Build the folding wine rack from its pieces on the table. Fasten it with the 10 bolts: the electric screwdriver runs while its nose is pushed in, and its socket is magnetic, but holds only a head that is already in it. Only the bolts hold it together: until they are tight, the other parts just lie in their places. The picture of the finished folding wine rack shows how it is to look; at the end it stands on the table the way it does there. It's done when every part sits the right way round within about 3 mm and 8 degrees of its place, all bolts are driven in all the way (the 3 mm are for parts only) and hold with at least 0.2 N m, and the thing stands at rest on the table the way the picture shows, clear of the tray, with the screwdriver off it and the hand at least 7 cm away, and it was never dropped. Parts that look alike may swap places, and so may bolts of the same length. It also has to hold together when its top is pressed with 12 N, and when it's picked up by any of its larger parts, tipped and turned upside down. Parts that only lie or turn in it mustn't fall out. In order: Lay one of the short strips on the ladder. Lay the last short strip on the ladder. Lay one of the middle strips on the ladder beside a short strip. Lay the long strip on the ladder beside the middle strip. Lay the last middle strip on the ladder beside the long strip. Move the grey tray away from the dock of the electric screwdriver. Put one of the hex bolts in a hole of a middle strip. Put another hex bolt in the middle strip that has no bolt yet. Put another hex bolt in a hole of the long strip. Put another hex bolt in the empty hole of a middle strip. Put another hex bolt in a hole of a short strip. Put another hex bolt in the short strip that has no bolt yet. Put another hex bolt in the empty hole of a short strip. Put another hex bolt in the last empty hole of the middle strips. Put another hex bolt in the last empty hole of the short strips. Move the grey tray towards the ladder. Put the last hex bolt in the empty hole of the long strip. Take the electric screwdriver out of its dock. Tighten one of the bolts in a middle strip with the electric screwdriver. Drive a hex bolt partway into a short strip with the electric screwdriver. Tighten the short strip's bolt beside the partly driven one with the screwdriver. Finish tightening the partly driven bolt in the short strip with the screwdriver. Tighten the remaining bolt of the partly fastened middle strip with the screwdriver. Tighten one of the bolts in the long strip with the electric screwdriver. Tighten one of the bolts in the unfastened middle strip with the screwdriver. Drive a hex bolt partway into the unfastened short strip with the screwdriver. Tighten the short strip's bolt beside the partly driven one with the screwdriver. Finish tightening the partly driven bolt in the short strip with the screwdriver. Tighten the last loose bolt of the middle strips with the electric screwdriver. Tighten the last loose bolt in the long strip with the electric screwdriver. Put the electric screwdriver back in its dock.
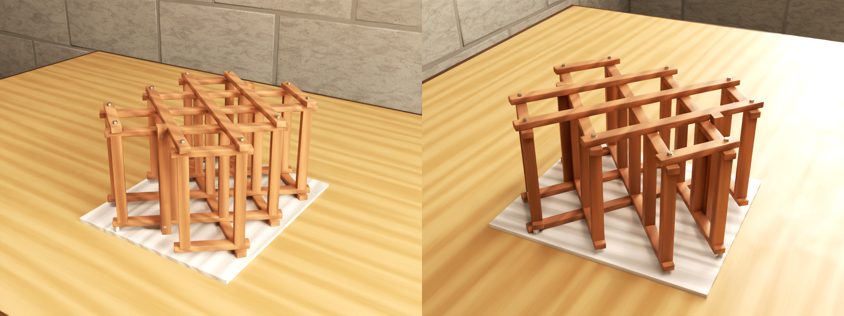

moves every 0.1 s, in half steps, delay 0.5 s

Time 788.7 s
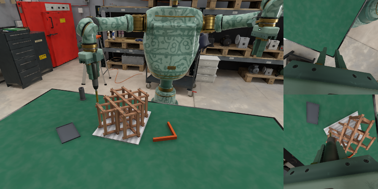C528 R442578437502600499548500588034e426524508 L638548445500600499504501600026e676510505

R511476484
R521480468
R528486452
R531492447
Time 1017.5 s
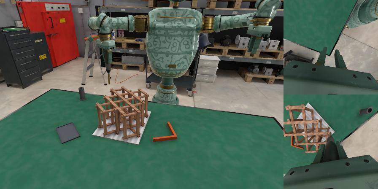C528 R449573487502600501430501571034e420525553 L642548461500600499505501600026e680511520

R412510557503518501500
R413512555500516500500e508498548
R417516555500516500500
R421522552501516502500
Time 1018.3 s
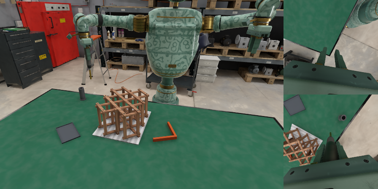C528 R413575510504600501450501587034e421522581 L642548461500600499505501600026e680511520

R478542516
R496534506
R501524502
R502512499
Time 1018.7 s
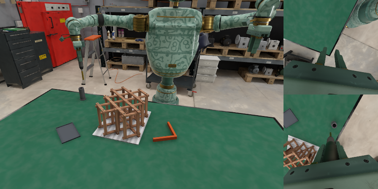C528 R396582520504600500460501592034e422522587 L642548461500600499505501600026e680511520

R500504500
hold
hold
hold
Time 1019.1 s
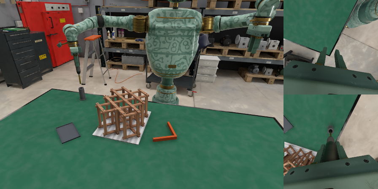C528 R390592524503600500463501593034e422524587 L642548461500600499505501600026e680512520

hold
hold
hold
hold
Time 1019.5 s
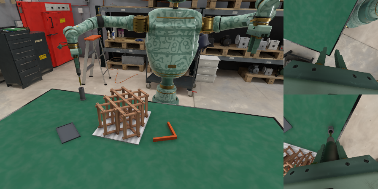C528 R390594524503600500463501593034e422524586 L642548461500600499505501600026e680512520

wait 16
R501498502
R501504502
R501512502
R501526502
R500536500
R498540501e496514489
R498542501
R501540502500500500500
R501538502
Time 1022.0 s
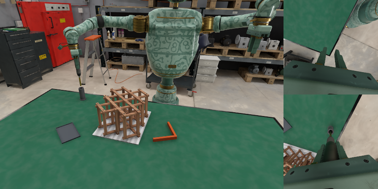C528 R390596524503600500463501593034e422524586 L642548461500600499505501600026e680512520

R501534502
R501530502
R501528504
R501524504
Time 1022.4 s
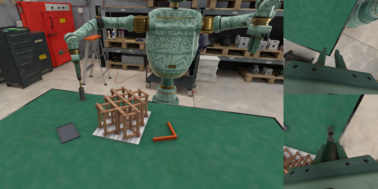C528 R389605524503600500463501593034e421526584 L642548461500600499505501600026e680512520

R501520502
R503518501
R503514501
R501512502
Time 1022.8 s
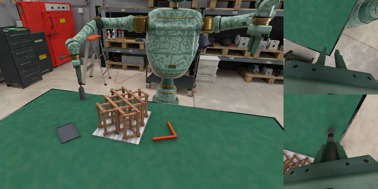C528 R389613525503600501463501593034e420527581 L642548461500600499505501600026e680512520

R500508500
R500506500
R501506502
R501504502
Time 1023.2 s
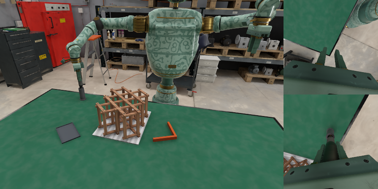C528 R390619525503600501463501593034e420528578 L642548461500600499505501600026e680512520

R501504502
hold
hold
hold
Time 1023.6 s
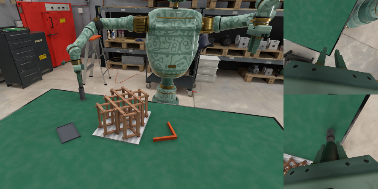C528 R389621525503600500463501593034e420529577 L642548461500600499505501600026e680512520

hold
hold
hold
R503502503502500499528
hold
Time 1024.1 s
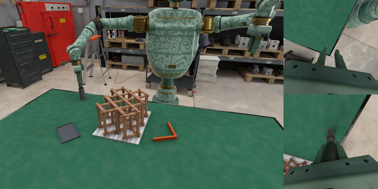C528 R389622525503600500463501593034e420529577 L642548461500600499505501600026e680512519

hold
R500502500
hold
hold
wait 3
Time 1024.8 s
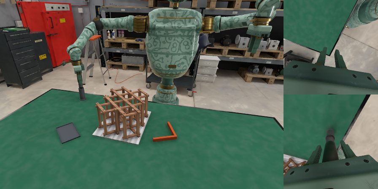C528 R390622525503600501463501593062e420529577 L642548461500600499505501600026e680512519

hold
R500494500
R498480501
R497458499e503500522
R498434501
R501420502
R503416503
R503424501e505490521
R500438500
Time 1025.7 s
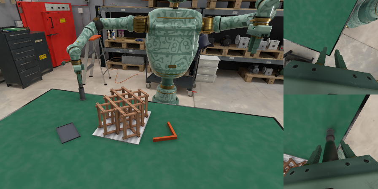C528 R389620525503600501463500593062e420528577 L642548461500600499505501600026e680512519

R499456498
R500474500
R500486500
hold
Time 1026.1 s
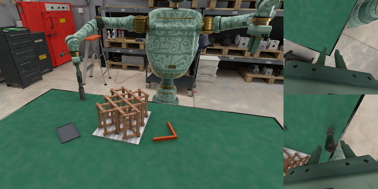C528 R390605525503600500463501593062e421526584 L642548461500600499505501600026e680512519

hold
hold
hold
hold
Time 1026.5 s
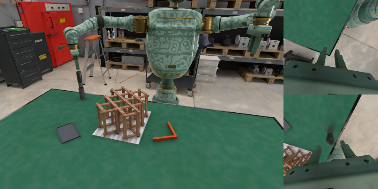C528 R390595525503600501463501593062e422524586 L642548461500600499505501600026e680512519

hold
hold
hold
hold
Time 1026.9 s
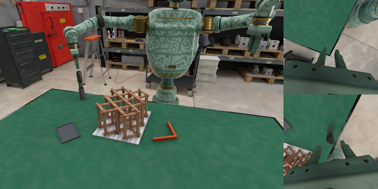C528 R389594525503600501463500593062e422524586 L642548461500600499505501600026e680512519

hold
hold
hold
hold
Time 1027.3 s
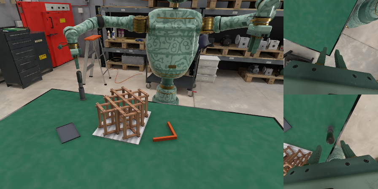C528 R389594525503600501463500593062e422524586 L642548461500600499505501600026e680512519

done
